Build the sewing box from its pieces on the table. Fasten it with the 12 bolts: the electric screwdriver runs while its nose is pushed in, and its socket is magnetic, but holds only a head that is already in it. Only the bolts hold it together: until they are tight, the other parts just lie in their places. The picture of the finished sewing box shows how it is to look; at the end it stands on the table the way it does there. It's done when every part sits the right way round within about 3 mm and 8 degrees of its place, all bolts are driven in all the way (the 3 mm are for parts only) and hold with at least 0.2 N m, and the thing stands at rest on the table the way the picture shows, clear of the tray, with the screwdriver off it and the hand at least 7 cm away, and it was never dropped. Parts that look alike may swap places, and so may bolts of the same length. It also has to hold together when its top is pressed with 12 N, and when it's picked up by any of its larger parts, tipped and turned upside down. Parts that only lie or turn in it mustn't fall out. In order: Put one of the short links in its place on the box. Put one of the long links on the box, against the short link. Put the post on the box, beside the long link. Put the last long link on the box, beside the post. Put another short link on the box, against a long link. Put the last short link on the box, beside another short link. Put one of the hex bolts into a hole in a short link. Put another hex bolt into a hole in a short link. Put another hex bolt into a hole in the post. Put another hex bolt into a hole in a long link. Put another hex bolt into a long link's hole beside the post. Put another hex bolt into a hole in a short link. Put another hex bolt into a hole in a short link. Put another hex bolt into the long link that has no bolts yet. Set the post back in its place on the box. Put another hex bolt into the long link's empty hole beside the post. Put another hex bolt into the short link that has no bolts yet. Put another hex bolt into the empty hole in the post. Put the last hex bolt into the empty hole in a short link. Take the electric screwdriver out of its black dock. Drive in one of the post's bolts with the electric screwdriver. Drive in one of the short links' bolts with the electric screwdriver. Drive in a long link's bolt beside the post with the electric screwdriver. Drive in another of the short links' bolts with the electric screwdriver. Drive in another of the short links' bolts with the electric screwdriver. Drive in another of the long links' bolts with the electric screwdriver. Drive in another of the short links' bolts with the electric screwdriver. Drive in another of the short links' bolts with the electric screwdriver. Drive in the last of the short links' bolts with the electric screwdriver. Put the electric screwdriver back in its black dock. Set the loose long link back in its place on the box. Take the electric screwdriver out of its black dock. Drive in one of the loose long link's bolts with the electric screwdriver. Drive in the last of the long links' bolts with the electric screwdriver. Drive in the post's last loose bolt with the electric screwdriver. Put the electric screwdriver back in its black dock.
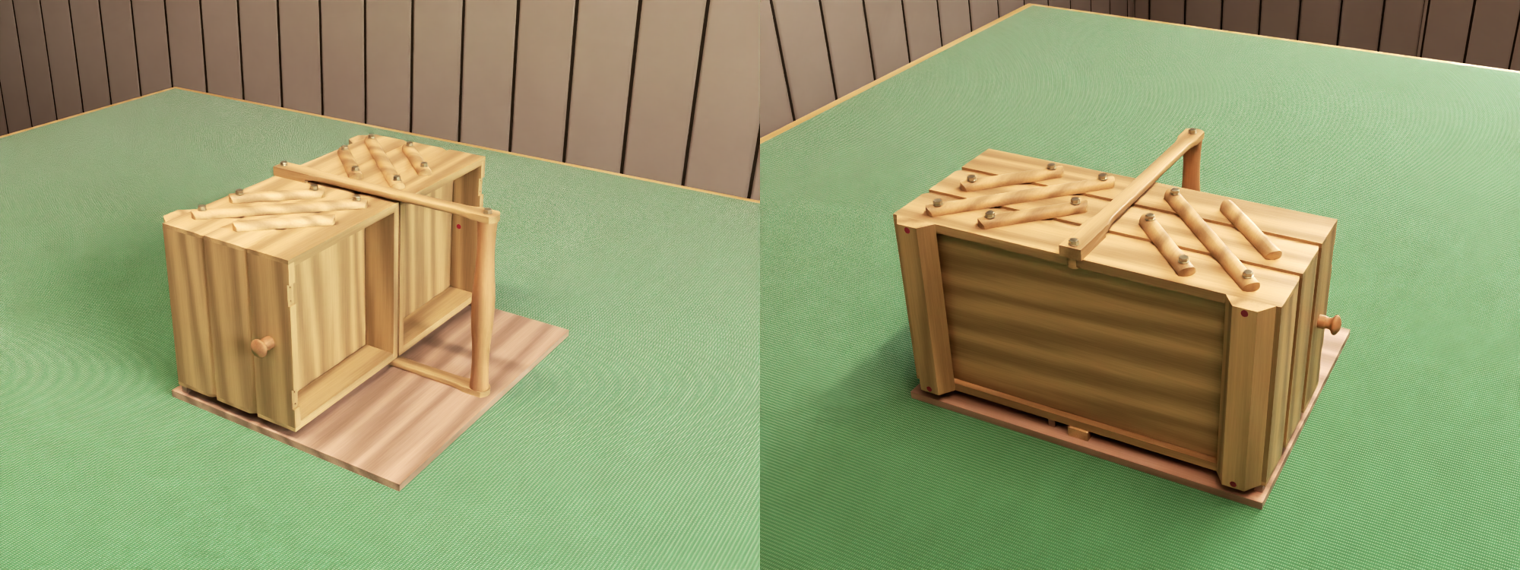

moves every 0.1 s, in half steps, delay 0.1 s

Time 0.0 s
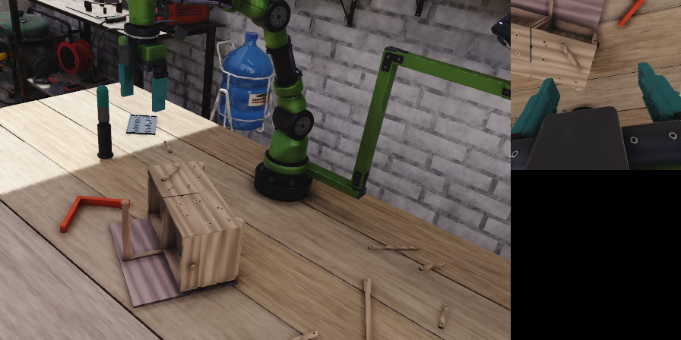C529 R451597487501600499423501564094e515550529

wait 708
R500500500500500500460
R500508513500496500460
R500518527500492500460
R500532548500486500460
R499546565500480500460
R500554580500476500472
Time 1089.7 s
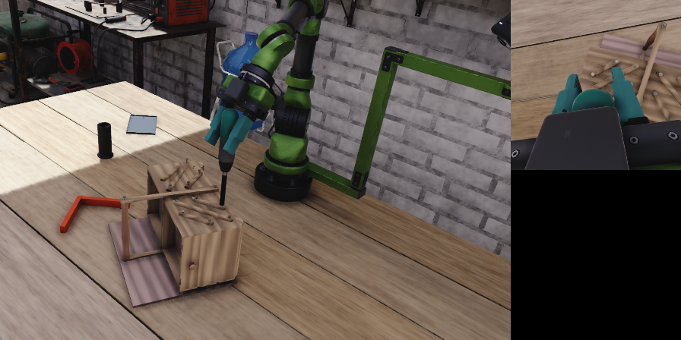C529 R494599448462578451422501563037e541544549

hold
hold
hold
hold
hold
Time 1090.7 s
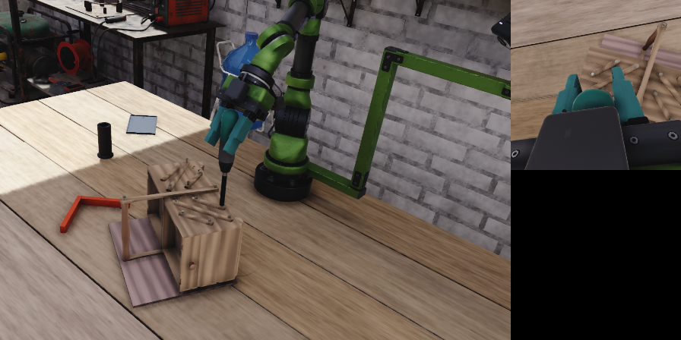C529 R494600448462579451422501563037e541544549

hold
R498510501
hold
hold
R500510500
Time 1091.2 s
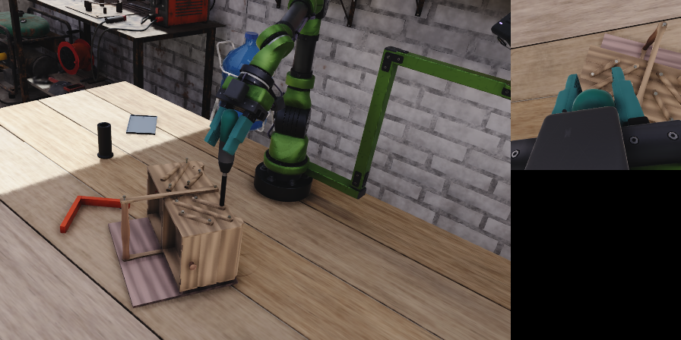C529 R494600448462579451422501563037e541544549

hold
hold
R500510500
hold
R500510500
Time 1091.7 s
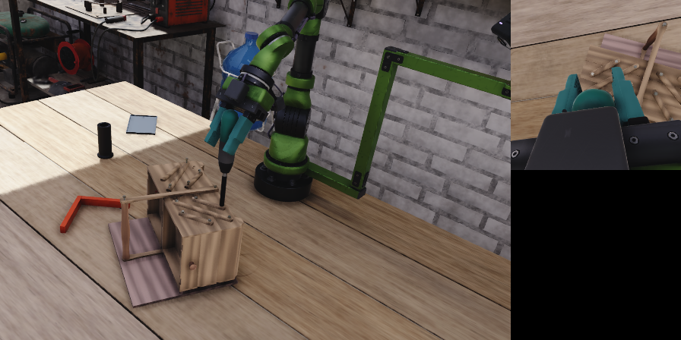C529 R494600448462579451422501563037e541544549

hold
hold
R500510500
hold
hold
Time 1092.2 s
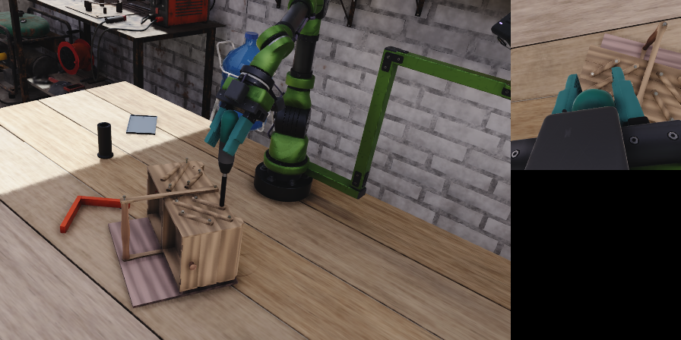C529 R494600448462579451422501563037e541544549

R501510502
hold
hold
R500510500
hold
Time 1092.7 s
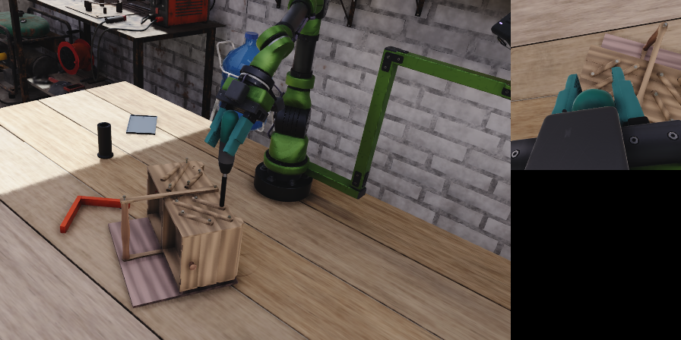C529 R494600448462578451421501562037e541544549

hold
hold
hold
hold
hold
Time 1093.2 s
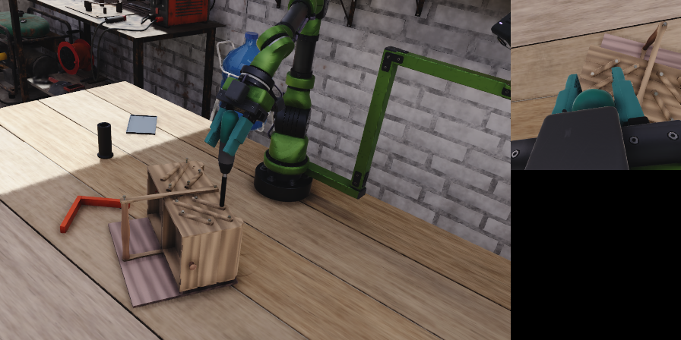C529 R494600448462578451422501563037e541544549

hold
hold
hold
hold
hold
hold
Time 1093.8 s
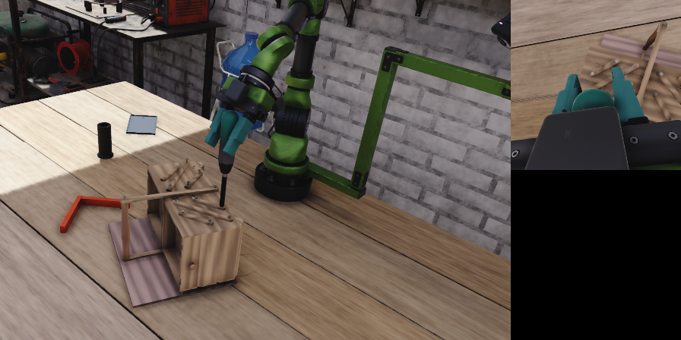C529 R494600448462579451422501563037e541544549

hold
hold
hold
hold
hold
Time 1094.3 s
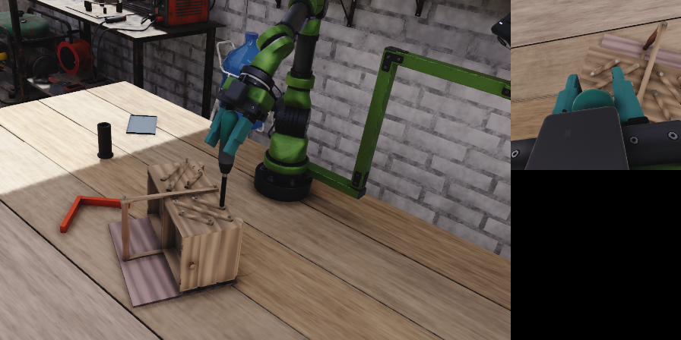C529 R494600448462579451422501563037e541544549

hold
hold
hold
hold
hold
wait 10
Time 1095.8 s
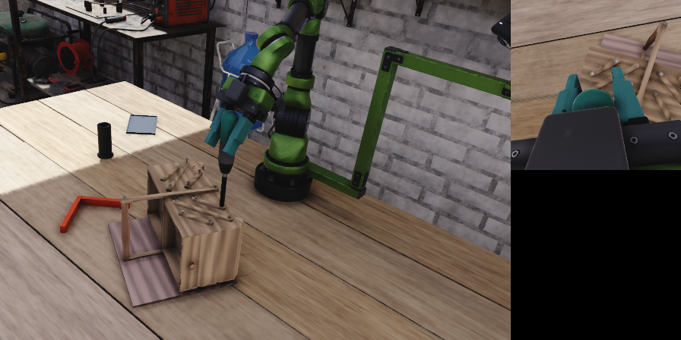C529 R494600448462579451422501563037e541544549

hold
hold
hold
hold
hold
hold
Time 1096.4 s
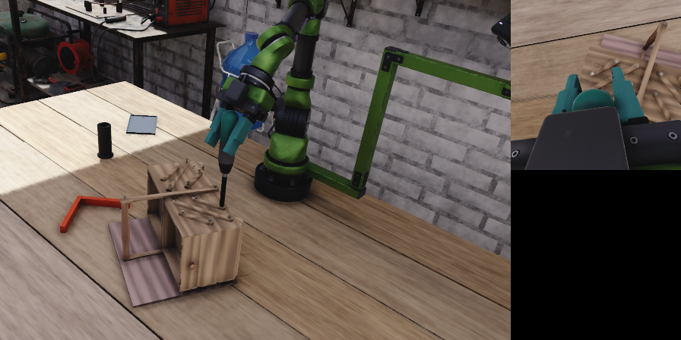C529 R494600448462579451422501563037e541544549

hold
hold
hold
hold
hold
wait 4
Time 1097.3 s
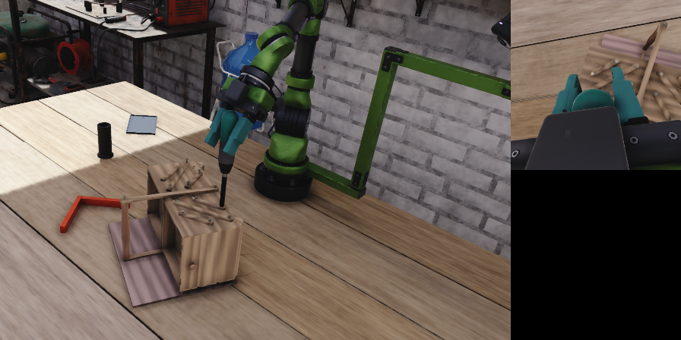C529 R494600448462579451422501563037e541544549

hold
hold
hold
hold
hold
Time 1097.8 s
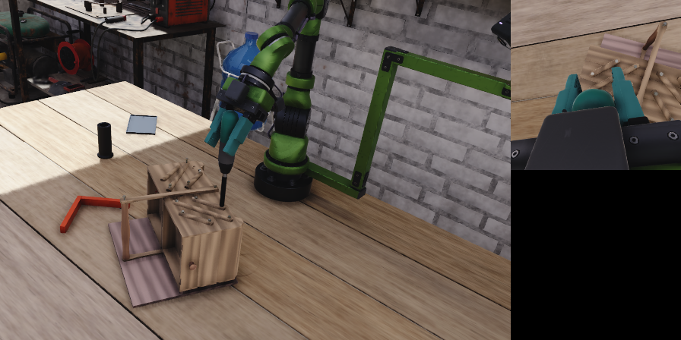C529 R494600448462579451422501563037e541544549

hold
hold
hold
hold
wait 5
R500504500
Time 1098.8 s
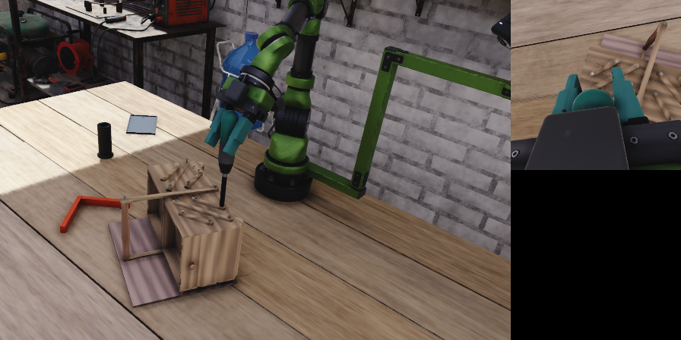C529 R494600448462579451422501563037e541544549

R500496500
R500492500
R500492500
R500488500
R500482500
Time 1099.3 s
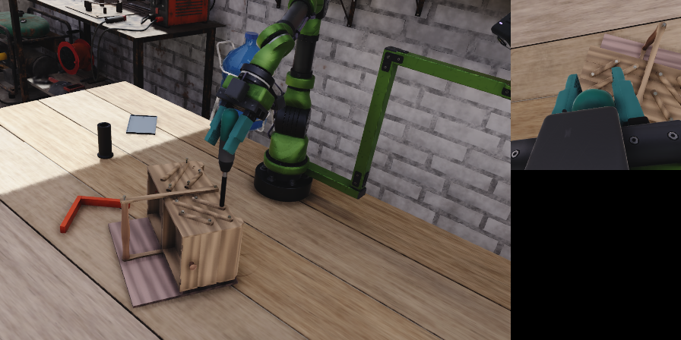C529 R494599448462579451422501563037e541544549

R497476503
R492476509
R476478522
R457488538
R443496551
